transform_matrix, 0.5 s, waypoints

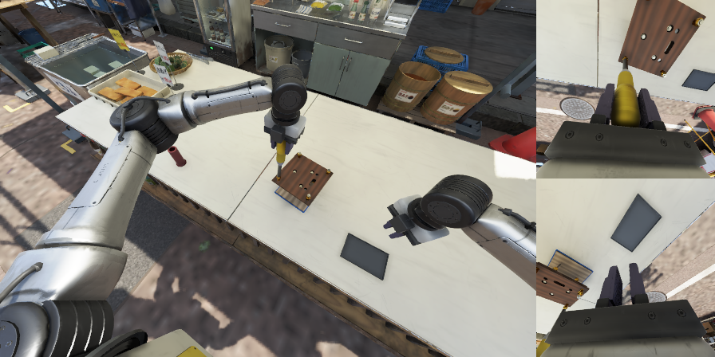R 502 -184 229, 0 0 -100, -70 -71 0, 15. L 556 180 299, 2 1 -100, 1 -100 -1, 34. Base. Head 30 58. Camera 220 35 692, 46 27 -85, 50 -87 0
right matrix: 0.710 -0.704 0.000 0.502 -0.704 -0.710 -0.002 -0.184 0.001 0.002 -1.000 0.229; gripper: 0.015
left matrix: 1.000 0.007 0.019 0.556 0.007 -1.000 0.011 0.180 0.019 -0.010 -1.000 0.299; gripper: 0.034
base: 0.000 0.000 0.000
head: 0.525 1.012

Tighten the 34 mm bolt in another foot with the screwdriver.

right matrix: 0.710 -0.704 -0.001 0.501 -0.704 -0.710 -0.002 -0.185 0.001 0.002 -1.000 0.229
left matrix: 1.000 0.007 0.018 0.555 0.007 -1.000 0.008 0.182 0.018 -0.008 -1.000 0.291; gripper: 0.000
